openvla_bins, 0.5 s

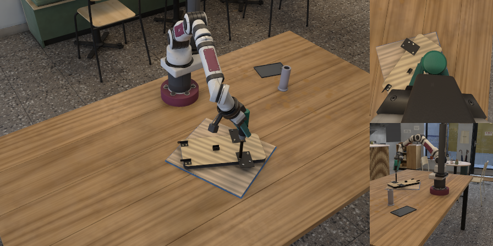R 201 26 1319, 41 47 78, 58 52 -62, 30. Camera 1045, 0 -76 -65

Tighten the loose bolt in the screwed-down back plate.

128 129 129 128 128 128 0
